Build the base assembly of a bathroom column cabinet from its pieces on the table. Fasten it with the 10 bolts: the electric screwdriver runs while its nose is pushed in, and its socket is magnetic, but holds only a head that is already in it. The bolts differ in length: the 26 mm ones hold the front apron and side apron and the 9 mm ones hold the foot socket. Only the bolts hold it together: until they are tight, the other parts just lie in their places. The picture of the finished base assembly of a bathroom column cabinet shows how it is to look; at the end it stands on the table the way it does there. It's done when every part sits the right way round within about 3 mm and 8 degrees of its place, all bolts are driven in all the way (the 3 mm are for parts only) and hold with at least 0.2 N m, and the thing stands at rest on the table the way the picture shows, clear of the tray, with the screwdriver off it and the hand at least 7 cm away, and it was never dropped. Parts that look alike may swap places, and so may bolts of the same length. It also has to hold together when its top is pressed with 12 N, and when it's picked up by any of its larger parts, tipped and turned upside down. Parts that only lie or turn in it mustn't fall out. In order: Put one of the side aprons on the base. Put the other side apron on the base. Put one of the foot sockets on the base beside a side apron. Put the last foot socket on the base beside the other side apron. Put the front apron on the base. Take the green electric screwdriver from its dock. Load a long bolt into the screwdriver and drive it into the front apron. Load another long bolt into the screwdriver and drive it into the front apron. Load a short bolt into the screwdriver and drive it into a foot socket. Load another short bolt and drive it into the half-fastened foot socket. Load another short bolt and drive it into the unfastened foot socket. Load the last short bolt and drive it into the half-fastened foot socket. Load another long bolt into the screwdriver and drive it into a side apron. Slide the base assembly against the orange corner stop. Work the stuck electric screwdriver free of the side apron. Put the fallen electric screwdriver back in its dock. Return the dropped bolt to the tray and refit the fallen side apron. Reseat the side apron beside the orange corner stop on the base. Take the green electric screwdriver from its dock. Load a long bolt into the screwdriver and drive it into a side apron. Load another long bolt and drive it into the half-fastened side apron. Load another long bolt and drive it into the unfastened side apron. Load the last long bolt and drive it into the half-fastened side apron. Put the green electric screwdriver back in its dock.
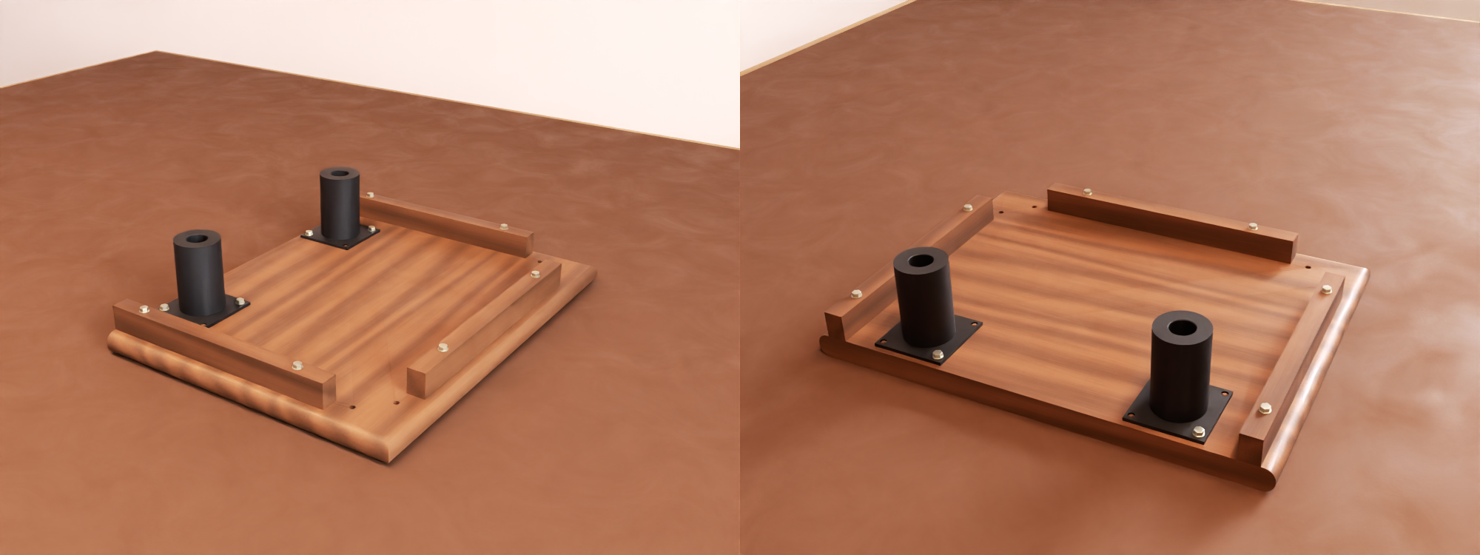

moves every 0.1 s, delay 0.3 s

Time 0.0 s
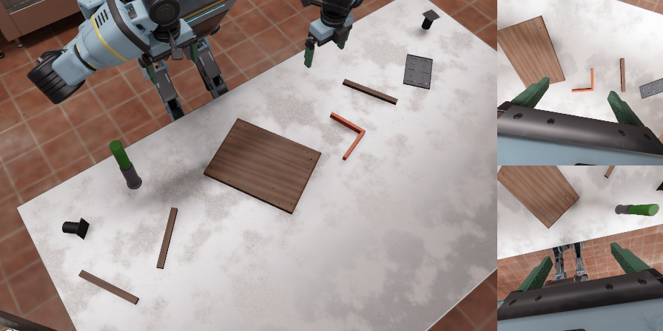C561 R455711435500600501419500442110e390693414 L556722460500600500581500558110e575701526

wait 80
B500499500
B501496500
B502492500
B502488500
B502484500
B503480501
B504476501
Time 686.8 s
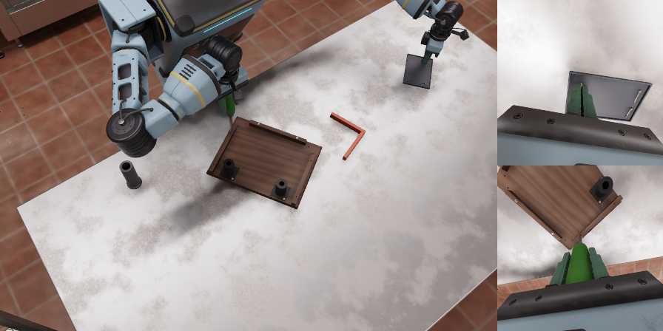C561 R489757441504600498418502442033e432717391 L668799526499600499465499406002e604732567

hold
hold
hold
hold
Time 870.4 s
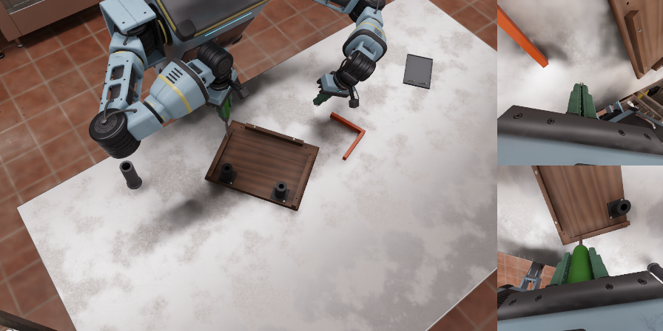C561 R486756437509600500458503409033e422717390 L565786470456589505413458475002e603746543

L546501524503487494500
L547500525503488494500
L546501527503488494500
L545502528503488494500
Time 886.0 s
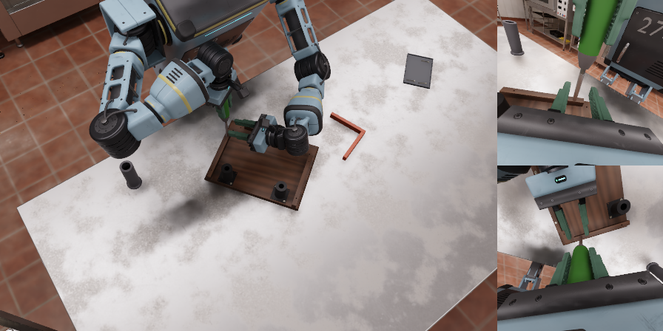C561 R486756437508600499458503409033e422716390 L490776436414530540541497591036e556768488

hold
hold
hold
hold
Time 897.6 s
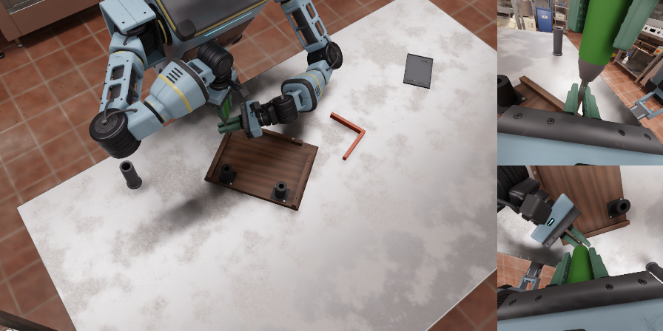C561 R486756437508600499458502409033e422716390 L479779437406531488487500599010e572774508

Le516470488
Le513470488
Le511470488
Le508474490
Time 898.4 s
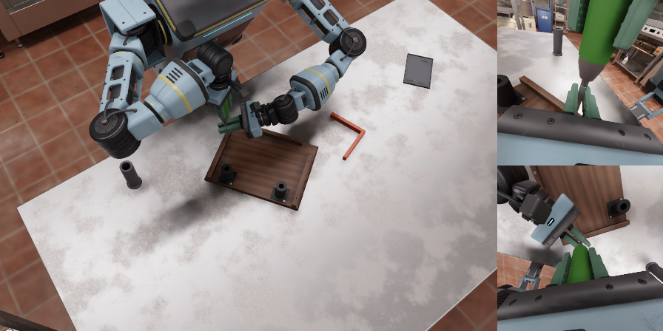C561 R486756437508600499458502409033e422716390 L479779437406531488487500599010e583753500

hold
hold
hold
hold
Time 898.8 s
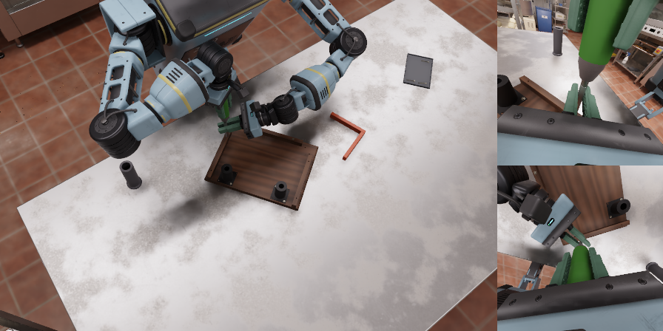C561 R486756437508600499458502409033e422716390 L479779437406531488487500599010e583753500

hold
L500501500
L500502500
hold
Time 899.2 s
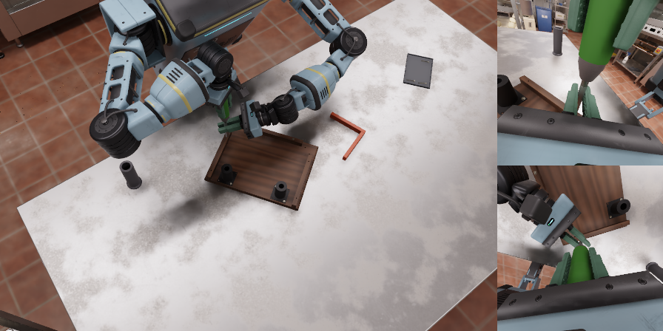C561 R486756437508600499458502409033e422716390 L479779437406531488487500599010e583753500

hold
hold
hold
hold
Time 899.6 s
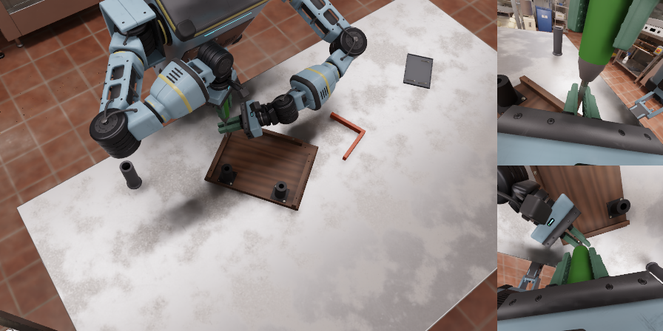C561 R486756437508600499458502409033e422716390 L479779437406531488487500599010e583753500

hold
hold
hold
hold
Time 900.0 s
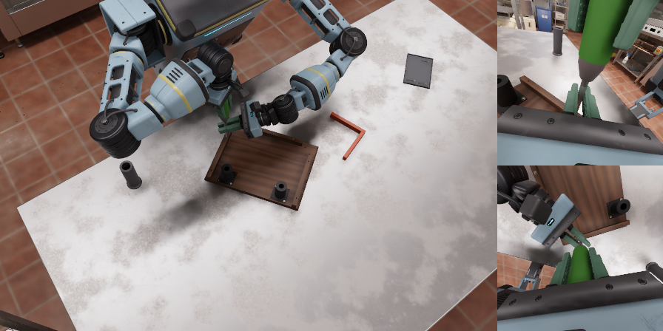C561 R486756437508600499458502409033e422716390 L479779437406531488487500599010e583753500

hold
hold
hold
hold
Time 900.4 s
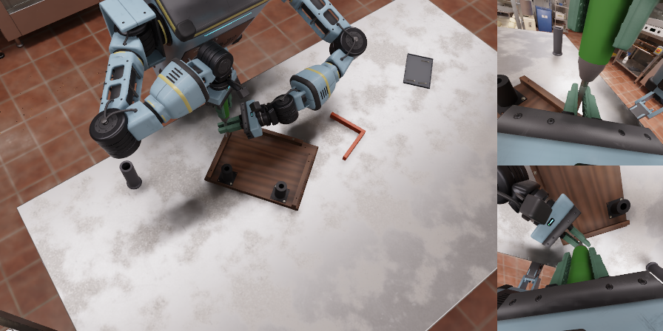C561 R486756437508600499458502409033e422716390 L479779437406531488487500599010e583752500

L501501500
hold
L501500500
L501499500
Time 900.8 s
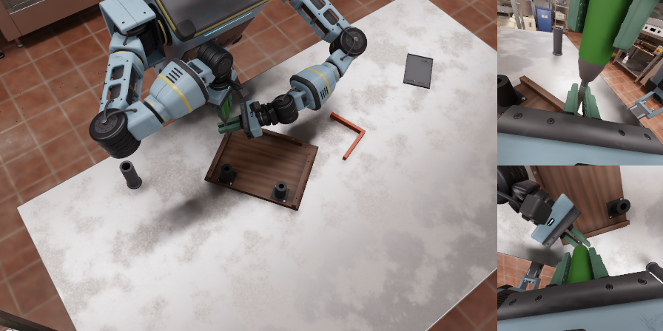C561 R486756437508600499458502409033e422716390 L479779437406531488487500599010e583752500

hold
hold
hold
hold
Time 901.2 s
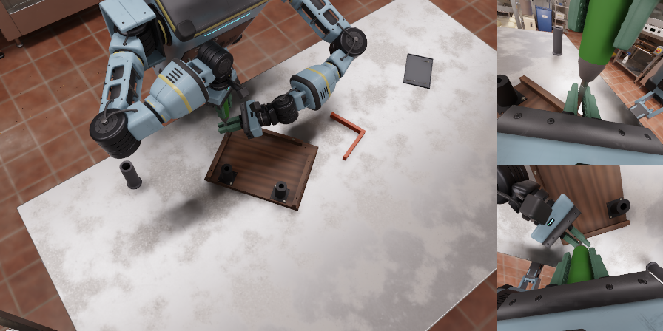C561 R486756437508600499458502409033e422716390 L480779437406531488487500599010e583752500

hold
hold
hold
hold
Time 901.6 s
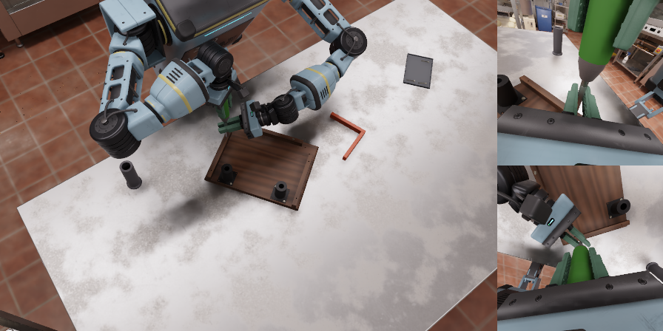C561 R486756437508600499458502409033e422716390 L480779437406531488487500599010e583752500

hold
hold
hold
hold
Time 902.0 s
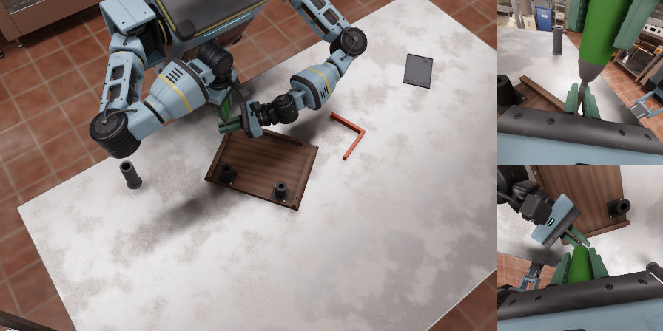C561 R486756437508600499458502409033e422716390 L480779437406531488487500599010e583752499

L500499499499497500500
L501499498499494500500
L501499498499493500500
L501499498499493500500
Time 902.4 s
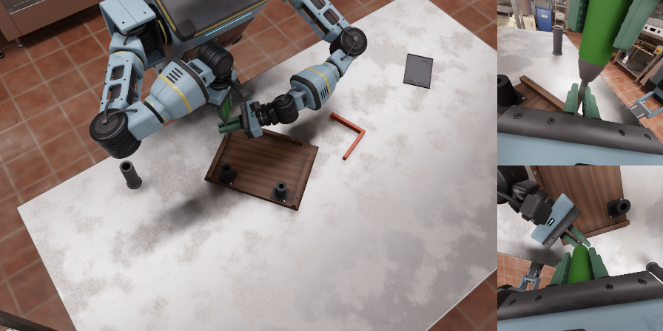C561 R486756437508600499458502409033e422716390 L480779437406531486486501599010e584752500

L501499498499493500500
L501499498499493500500
L501500498499493500500
L501500498499494500500
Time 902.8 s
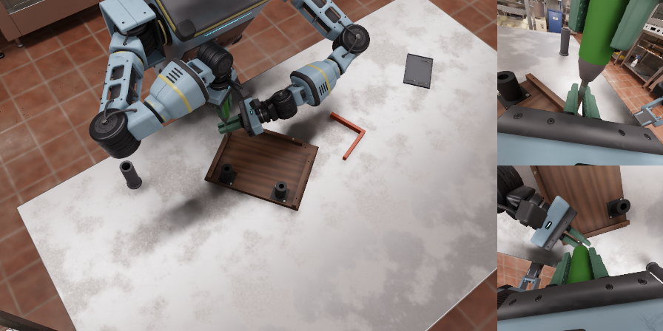C561 R486756437508600499458502409033e422716390 L480779436408531476475501597009e586750501

L501500498499493500500
L501500498499493500500
L500500498499493500500
L500500499499493500500
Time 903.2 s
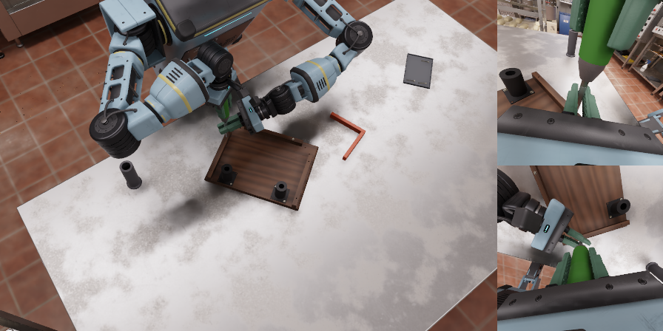C561 R486756437508600499458502409033e422716390 L480779435411531467465501594009e588746501

L500499499499494500500
L500499499499494500500
L500499499499493500500
L501499499499493499500
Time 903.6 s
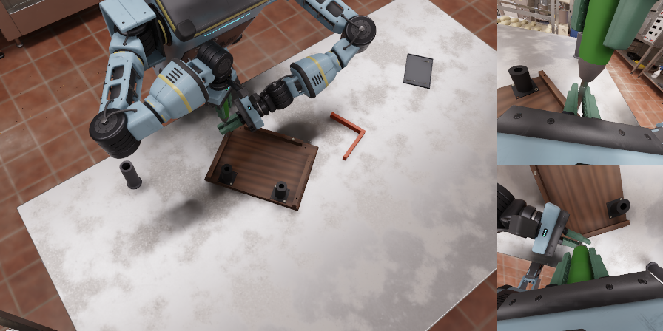C561 R486756436508600499458502409033e422716390 L480779435415531457456502590010e588737498

L500499499499494499500
L501500499499494500500
L501500498499494500500
L501500498499494500500
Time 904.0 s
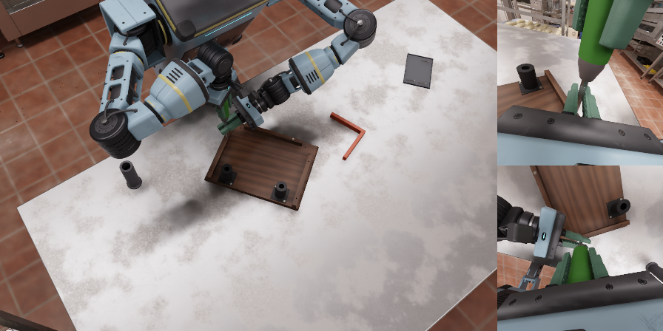C561 R486756437508600499458502409033e422716390 L480779434420530448447503584010e586727492

L501500499499495499500
hold
hold
hold
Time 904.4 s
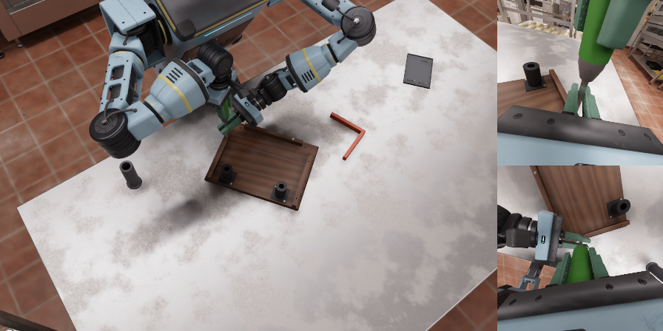C561 R486756437508600499458502409033e422716390 L481779434425530442440503580009e584723489

hold
hold
hold
hold
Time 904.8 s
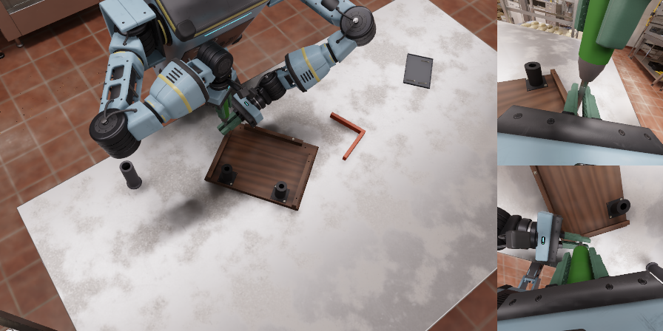C561 R486756437508600499458502409033e422716390 L481779434425530441439503579009e583722489

hold
hold
hold
hold
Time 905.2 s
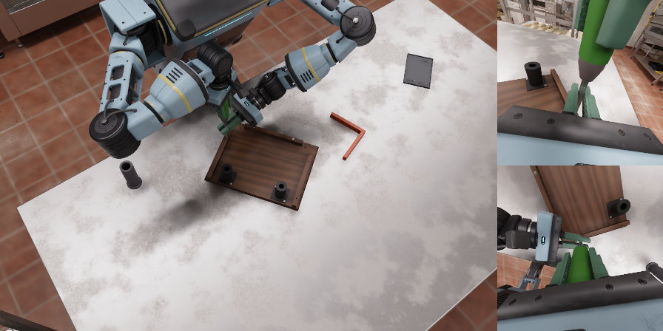C561 R486756437508600499458502409033e422716390 L481779434425530441439503579009e583722489

hold
hold
hold
hold
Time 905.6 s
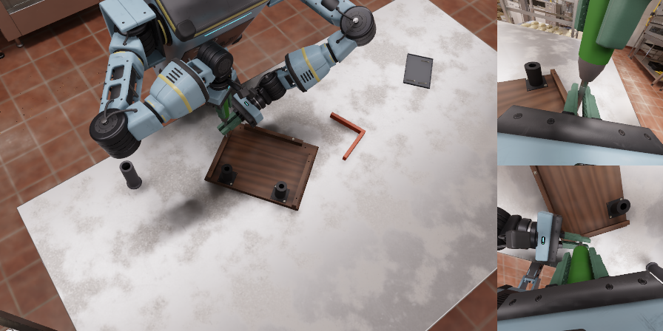C561 R486756437508600499458502409033e422716390 L481779434425530441439503579009e583722489

hold
hold
hold
hold
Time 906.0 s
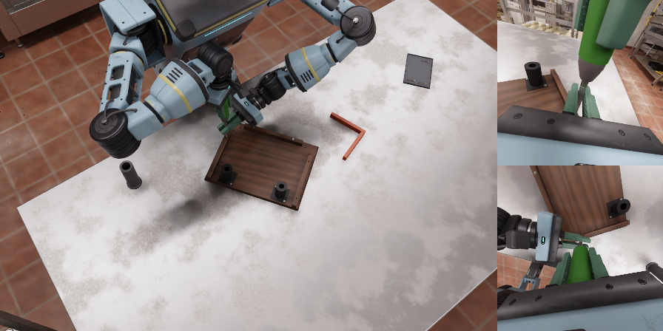C561 R486756437508600499458502409033e422716390 L481779434425530441439503579009e583722489

hold
hold
hold
hold
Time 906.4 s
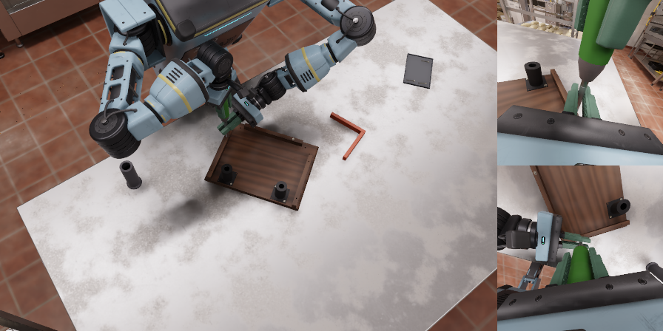C561 R486756437508600499458502409033e422716390 L481779434425530441439503579009e583722489

hold
hold
hold
hold
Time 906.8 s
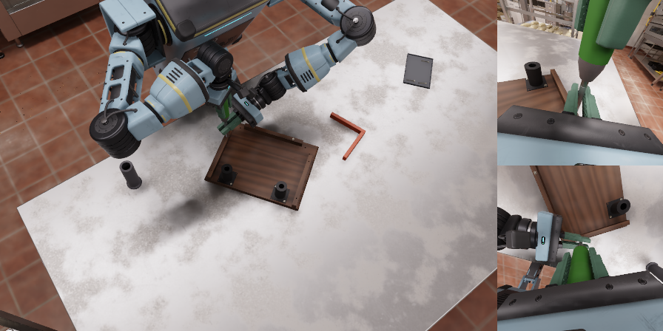C561 R486756437508600499458502409033e422716390 L481779434425530441439503579009e583722489

hold
hold
hold
hold
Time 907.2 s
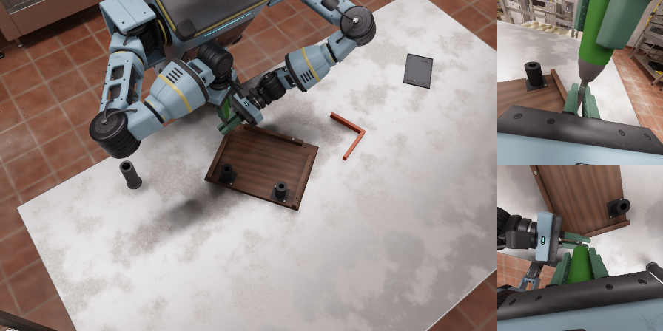C561 R486756437508600499458502409033e422716390 L481779434425530441439503579009e583722489

hold
hold
hold
hold
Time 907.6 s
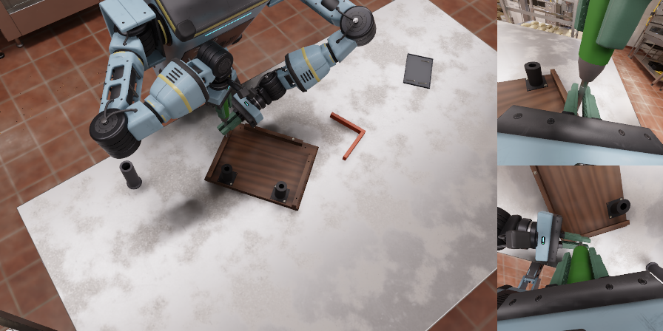C561 R486756437508600499458502409033e422716390 L481779434425530441439503579009e583722489

hold
hold
hold
hold
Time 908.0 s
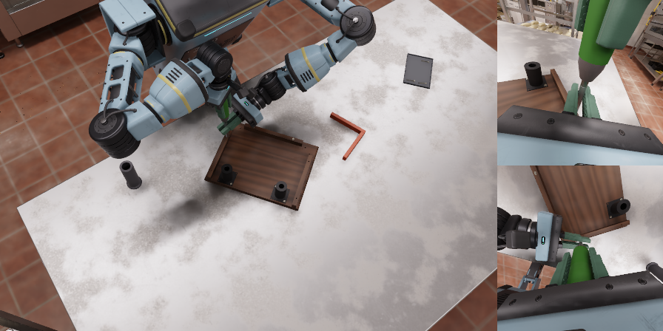C561 R486756437508600499458502409033e422716390 L481779434425530441439503579009e583722489

hold
hold
hold
hold
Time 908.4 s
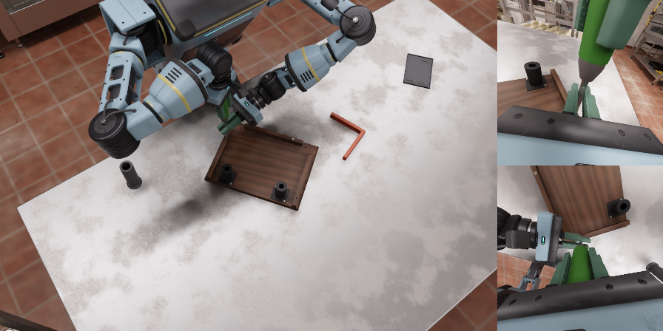C561 R486756437508600499458503409033e422716390 L481779434425530441439503579009e583722489

hold
hold
hold
hold
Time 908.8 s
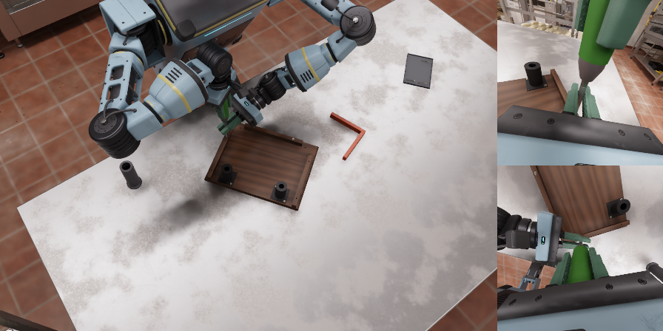C561 R486756437508600499458502409033e422716390 L481779434425530441439503579009e583722489

hold
hold
hold
hold
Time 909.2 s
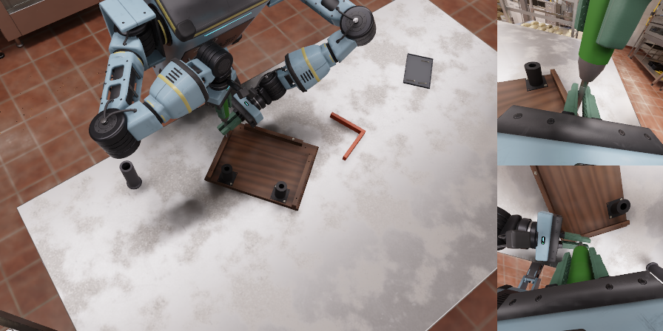C561 R486756437508600499458502409033e422716390 L481779434425530441439503579009e584722489

hold
L500500499
hold
hold
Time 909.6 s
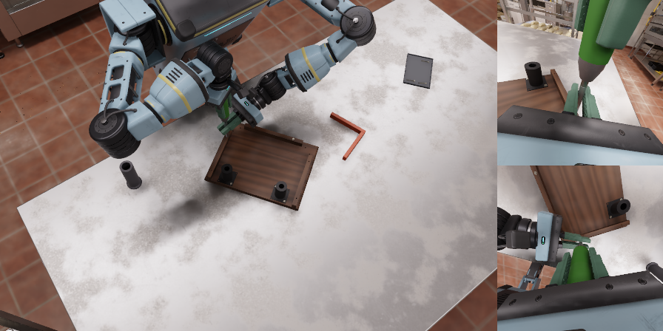C561 R486756437508600499458502409033e422716390 L481779434425530441439503579009e583722489

hold
hold
hold
hold
